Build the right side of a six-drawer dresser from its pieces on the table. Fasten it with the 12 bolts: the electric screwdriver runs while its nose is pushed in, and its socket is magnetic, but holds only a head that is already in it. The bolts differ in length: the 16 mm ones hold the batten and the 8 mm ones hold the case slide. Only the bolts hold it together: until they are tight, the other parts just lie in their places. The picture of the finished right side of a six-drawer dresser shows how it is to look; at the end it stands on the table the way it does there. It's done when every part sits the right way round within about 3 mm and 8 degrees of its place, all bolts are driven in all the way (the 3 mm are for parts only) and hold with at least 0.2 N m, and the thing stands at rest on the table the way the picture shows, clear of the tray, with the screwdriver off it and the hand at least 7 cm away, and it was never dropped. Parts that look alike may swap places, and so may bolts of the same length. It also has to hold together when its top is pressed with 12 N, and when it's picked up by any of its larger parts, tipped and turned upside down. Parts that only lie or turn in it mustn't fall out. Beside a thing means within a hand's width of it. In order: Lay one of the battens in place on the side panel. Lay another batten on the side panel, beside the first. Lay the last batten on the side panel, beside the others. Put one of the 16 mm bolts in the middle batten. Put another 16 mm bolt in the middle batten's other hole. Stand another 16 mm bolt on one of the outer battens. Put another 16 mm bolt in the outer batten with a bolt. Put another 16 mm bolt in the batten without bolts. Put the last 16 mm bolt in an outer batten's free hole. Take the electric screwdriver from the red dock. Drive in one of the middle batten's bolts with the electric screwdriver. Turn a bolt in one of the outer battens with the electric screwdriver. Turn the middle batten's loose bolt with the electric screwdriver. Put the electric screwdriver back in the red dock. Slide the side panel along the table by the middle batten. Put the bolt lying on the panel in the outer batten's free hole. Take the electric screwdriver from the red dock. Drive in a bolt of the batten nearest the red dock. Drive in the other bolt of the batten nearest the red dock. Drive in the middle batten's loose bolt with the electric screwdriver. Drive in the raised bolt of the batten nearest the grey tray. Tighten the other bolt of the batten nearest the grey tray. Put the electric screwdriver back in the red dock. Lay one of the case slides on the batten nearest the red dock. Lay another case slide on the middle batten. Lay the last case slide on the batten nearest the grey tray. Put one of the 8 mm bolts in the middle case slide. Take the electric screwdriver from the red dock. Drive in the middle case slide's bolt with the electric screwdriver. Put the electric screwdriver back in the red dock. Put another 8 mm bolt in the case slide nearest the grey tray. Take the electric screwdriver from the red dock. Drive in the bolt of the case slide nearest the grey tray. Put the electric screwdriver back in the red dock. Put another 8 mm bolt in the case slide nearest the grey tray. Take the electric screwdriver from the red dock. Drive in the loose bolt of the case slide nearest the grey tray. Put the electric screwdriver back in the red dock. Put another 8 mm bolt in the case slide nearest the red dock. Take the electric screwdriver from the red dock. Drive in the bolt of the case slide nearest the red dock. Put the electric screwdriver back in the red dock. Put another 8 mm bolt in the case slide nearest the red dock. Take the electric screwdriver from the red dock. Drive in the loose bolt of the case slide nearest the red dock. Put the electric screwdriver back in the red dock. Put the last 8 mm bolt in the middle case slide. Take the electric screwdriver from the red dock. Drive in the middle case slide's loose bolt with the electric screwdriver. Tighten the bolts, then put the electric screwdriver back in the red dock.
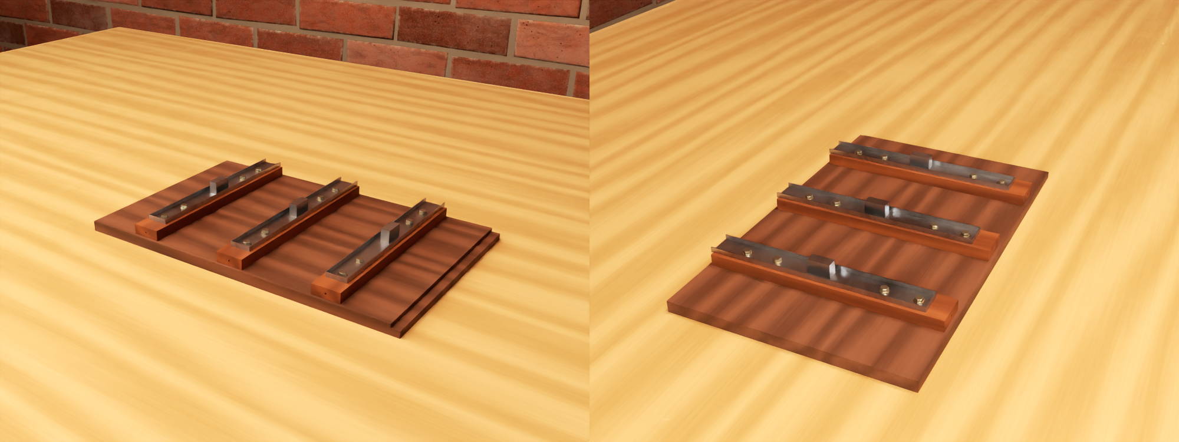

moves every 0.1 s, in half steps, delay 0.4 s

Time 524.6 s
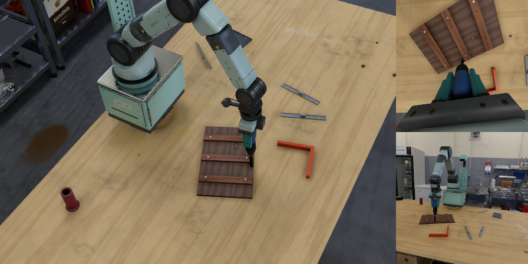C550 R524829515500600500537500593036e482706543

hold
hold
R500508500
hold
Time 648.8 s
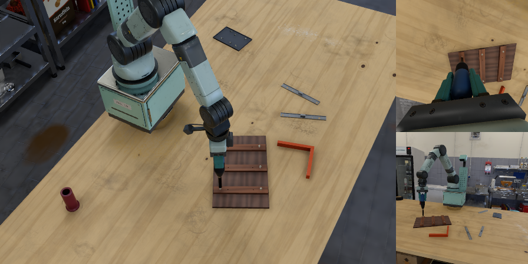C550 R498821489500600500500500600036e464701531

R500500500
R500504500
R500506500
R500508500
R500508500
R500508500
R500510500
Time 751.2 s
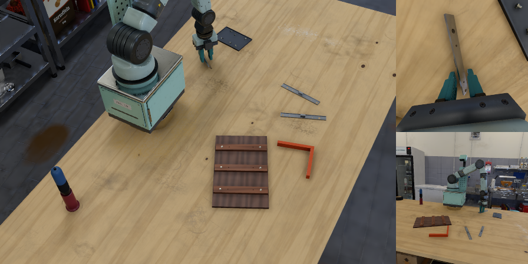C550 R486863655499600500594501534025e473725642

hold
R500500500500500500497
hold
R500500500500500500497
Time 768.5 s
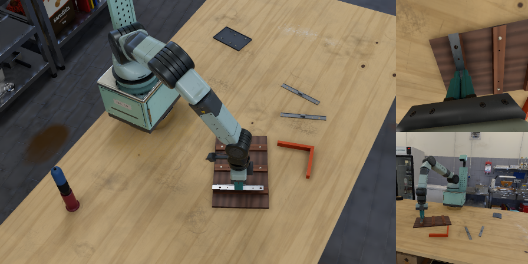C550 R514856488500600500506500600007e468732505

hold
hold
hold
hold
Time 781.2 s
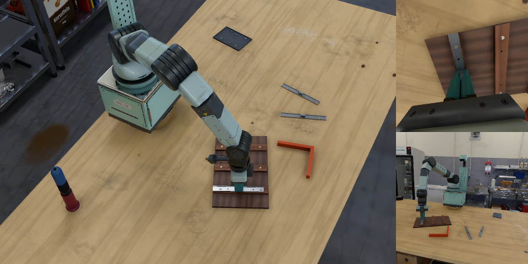C550 R514859488500600500506500600007e470734505

hold
hold
hold
hold
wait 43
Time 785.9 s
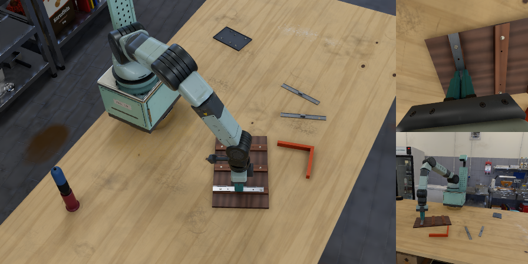C550 R514859488500600500506500600007e470734505

hold
R501502502
R500502500500500500511
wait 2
R500500500
R500496500
R500480500
R501462502500500500522
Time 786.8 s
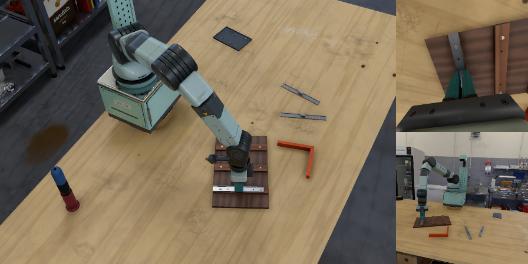C550 R514860488500600500506500600016e470734505

R509452511e484468509
R525450526500502500500
R543454546
R561454567500502500500
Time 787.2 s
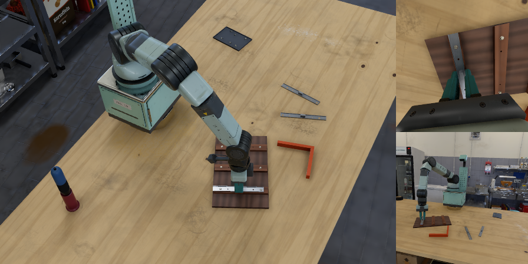C550 R514858488500600500506500600018e470733506

R567464575500504500500
R569472578
R571478579500504500500
R571482582
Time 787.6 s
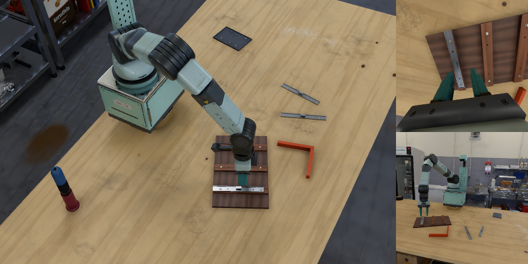C550 R519848493500600499507501600040e470726510

R569488583502504499500
R570490587502504499500
R566498586500504500500e547514545
R565502589
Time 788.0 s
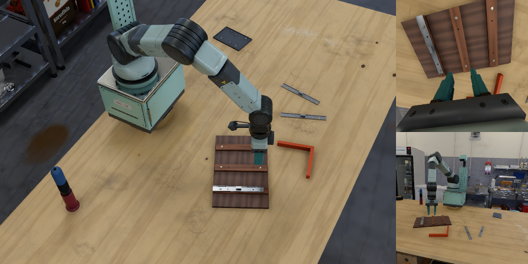C550 R533842509500600499509501600040e479723520

R562508588500504500500
R562510588
R561516586500504500500
R560522589
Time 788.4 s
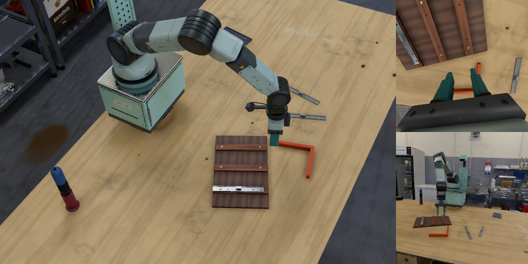C550 R547840526500600500512500599040e489724529

R557528591500504500500
R555530587
R551532582501502497500
R542534569501502497500
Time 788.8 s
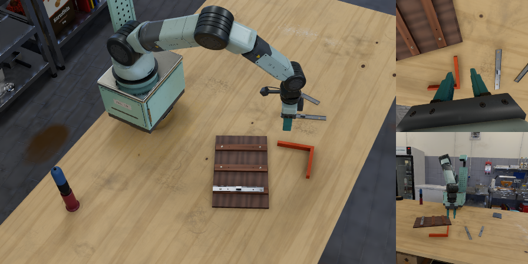C550 R560842544500600500515501599040e499729540

R532534556
R525534546500502500500
R516532526e514536516
R508528512
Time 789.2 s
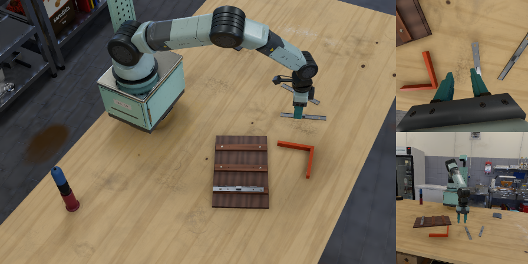C550 R572848562500600500517500599040e509739552

R503516501
R501506502
hold
hold
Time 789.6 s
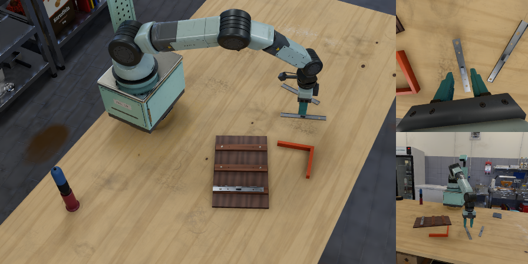C550 R578855572500600500518500598040e513748558

hold
hold
hold
hold
hold
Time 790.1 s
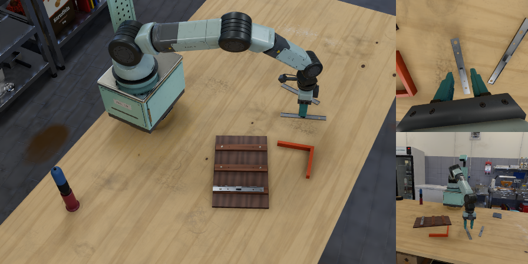C550 R578857572500600500518500598040e514749558

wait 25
R500500500500500500494
R502510499
R504522498500498500500
R504528498500496500494
R503524501
R501520502500498500494
R500516500
R501510497
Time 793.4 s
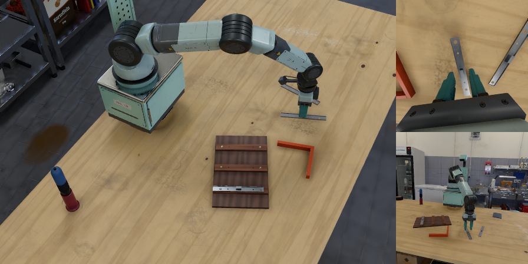C550 R578860572500600500517500599028e514751558

R500506500
R500502500
R500500500500500500494
hold
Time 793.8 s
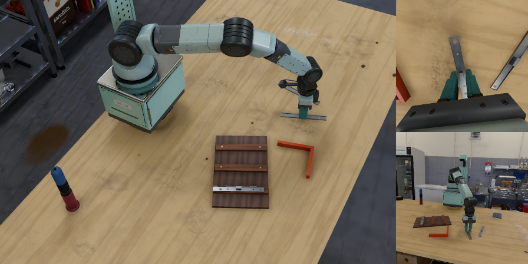C550 R578864572500600500516500599022e515755559

R500500500500500500494
hold
R500500500500500500497
hold
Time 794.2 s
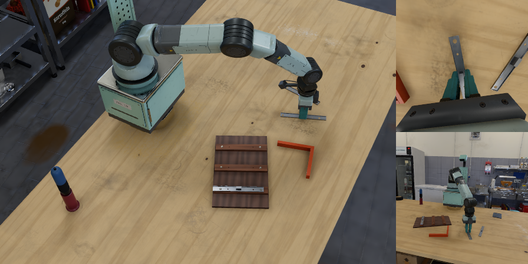C550 R579864572500600500516500599016e515755559

hold
hold
R500500500500500500497
hold
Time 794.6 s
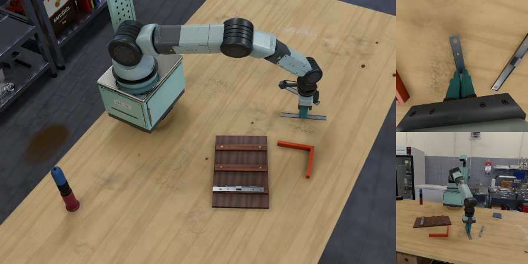C550 R579864572500600500516500599007e515755559

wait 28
R500498500
R500484500
R497462499500502500500
R492448488500512500500
R488446473500526500500
R476452452500548500500
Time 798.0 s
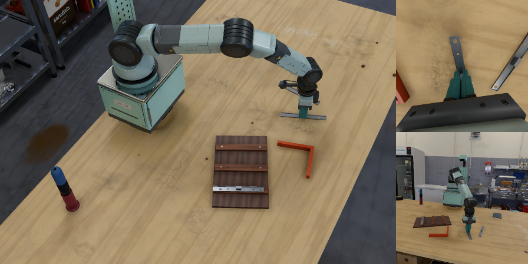C550 R579864572500600500516500599007e515755559

R464460435500566500500
R454466424500578500500e470442468
R453470425500580500500
R449474427500582500500
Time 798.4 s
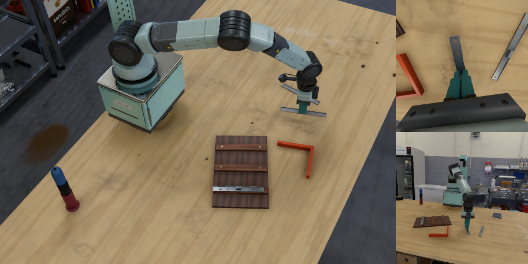C550 R577854568500600500528500596007e513747557

R448478429501580502500
R447484432501580502500
R445486433500580500500
R442488436500580500500
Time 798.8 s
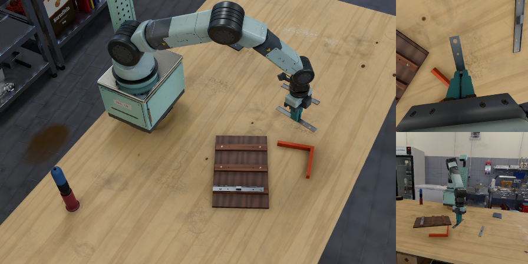C550 R567847553501600500574500567007e507735552

R440490437500580500500
R440496442499580503500
R438498447499580503500e478478486
R437502449500580500500
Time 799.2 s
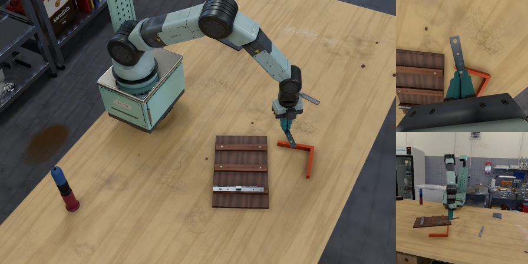C550 R556844539500600500599500516007e501726549

R437504449500580500500
R440506455500578500500
R436510457500580500500
R433514460500580500500
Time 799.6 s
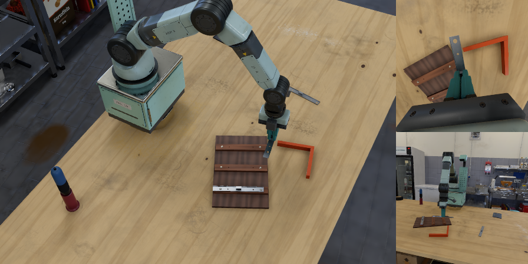C550 R543843527499600500591500459007e497721546

R434516462498580501500
R441520468498572501500
R445524472500566500500
R458532480500552500500
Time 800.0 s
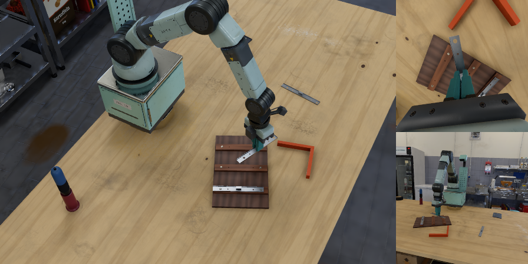C550 R529845518500600500554500416007e493718543

R470538487500536500500
R482538495500520500500
R492530497
R500520500
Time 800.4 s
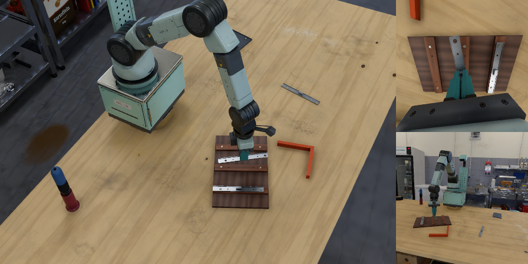C550 R517849512500600500506500400007e492718540

hold
hold
R500500500
hold
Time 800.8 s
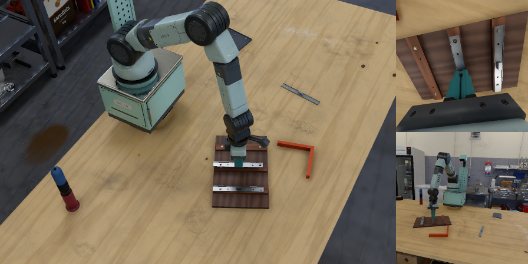C550 R514856511500600500494500400007e493723537

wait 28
R500506500
R501510502
R501510502
R502506499
R501506497
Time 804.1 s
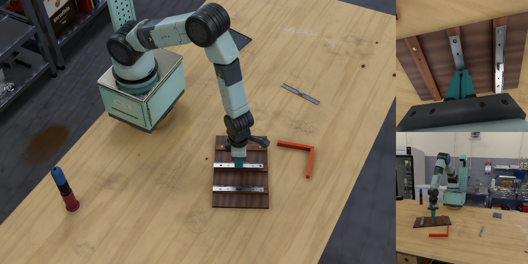C550 R514857511500600500494500400007e494723536

R499506498
R498506501
R498506501
R500506500
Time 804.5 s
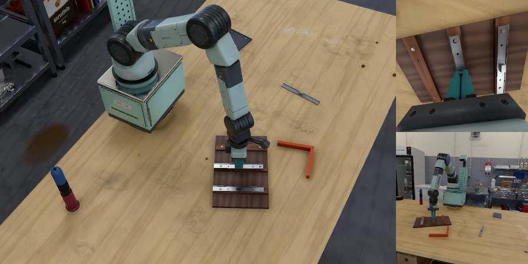C550 R514859511500600500494500400007e494725536

hold
hold
hold
hold
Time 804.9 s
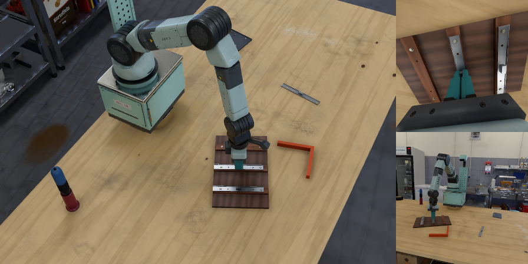C550 R514859511500600500494500400007e495726535

hold
R499506503
R500506504
hold
R500504504
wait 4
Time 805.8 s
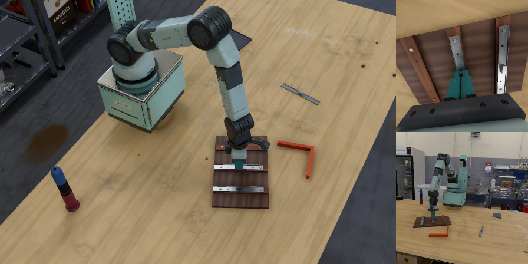C550 R514860511500600500494500400007e495726535

hold
hold
hold
hold
hold
